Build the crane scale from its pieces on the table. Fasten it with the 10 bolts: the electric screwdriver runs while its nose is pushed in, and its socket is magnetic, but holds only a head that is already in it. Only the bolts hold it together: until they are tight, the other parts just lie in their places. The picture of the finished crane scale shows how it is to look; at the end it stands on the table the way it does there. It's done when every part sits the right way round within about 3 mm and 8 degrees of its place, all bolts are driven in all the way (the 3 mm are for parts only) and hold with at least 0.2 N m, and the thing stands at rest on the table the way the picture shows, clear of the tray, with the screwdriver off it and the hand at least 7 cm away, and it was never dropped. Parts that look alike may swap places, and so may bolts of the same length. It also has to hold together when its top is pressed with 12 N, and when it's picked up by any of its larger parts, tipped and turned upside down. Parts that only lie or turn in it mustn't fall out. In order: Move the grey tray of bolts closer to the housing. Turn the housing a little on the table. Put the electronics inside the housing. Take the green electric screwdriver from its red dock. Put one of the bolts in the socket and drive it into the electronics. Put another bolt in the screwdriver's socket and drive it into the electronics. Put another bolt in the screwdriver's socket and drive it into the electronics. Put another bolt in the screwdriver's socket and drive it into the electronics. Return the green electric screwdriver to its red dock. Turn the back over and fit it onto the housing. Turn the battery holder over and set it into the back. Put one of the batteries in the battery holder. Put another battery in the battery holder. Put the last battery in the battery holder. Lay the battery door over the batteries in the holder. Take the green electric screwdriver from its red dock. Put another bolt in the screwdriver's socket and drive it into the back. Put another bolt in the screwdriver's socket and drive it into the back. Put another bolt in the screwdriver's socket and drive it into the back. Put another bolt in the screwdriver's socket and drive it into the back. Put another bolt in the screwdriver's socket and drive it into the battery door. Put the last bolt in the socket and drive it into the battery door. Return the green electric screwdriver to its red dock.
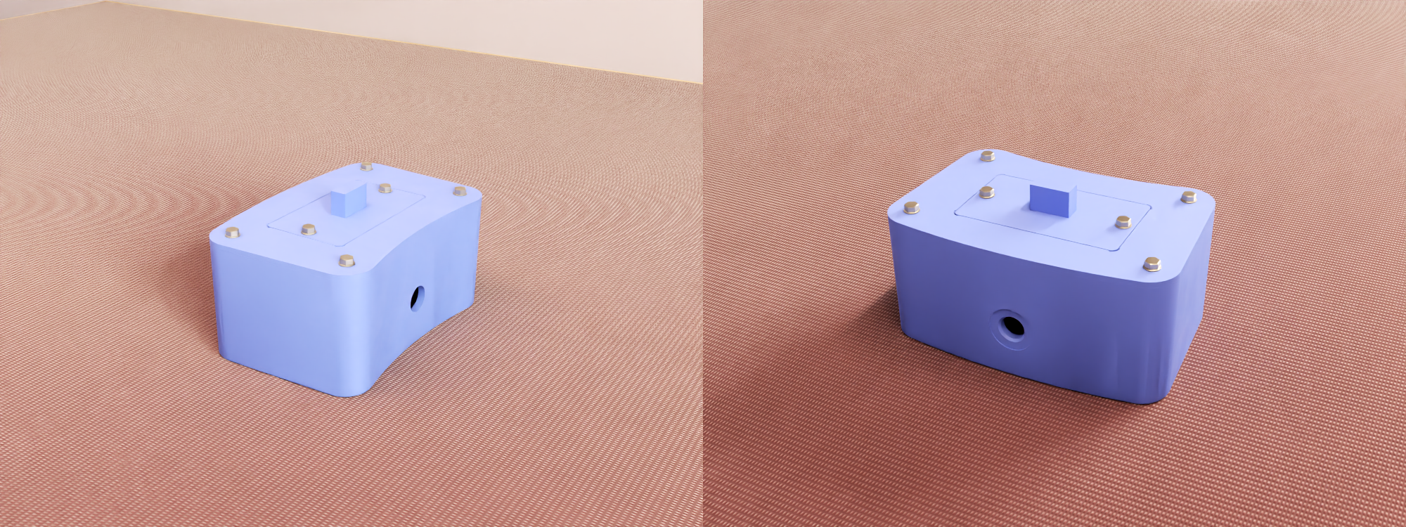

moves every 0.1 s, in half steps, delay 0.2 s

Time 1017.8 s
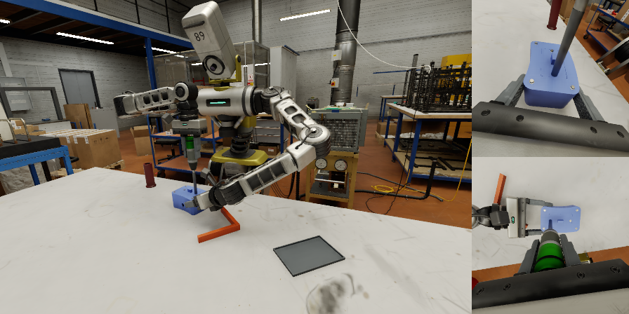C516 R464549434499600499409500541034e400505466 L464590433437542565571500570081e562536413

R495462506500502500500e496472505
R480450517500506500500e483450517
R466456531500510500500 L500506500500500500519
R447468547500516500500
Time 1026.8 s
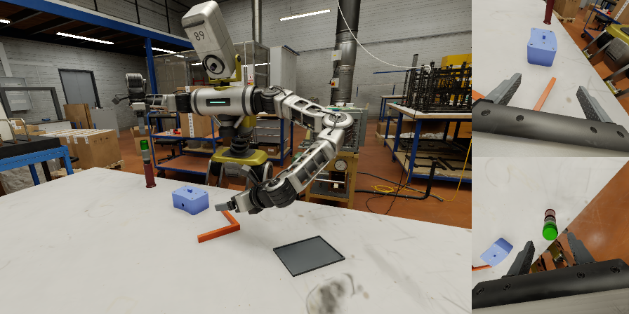C516 R399534493499600500457500590059e373503555 L495582413437542565571500570100e580527419

hold
hold
hold
hold
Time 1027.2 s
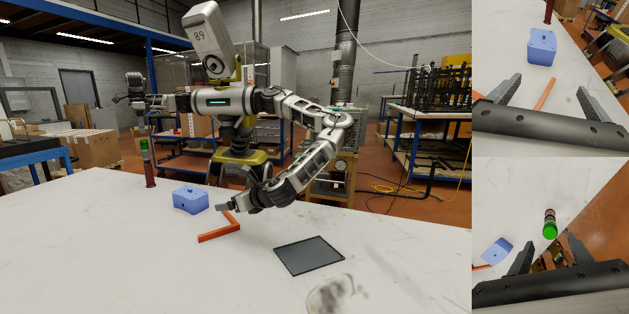C516 R399534493499600500457500590059e372503555 L495582413437542565571500570100e580527419

hold
hold
hold
hold
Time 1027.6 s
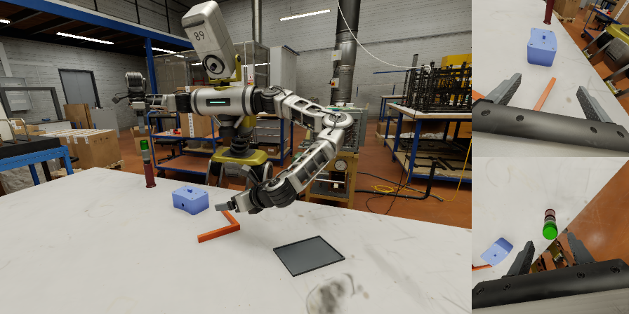C516 R399534493499600500457500590059e372503555 L495582413437542565571500570100e580527419

done
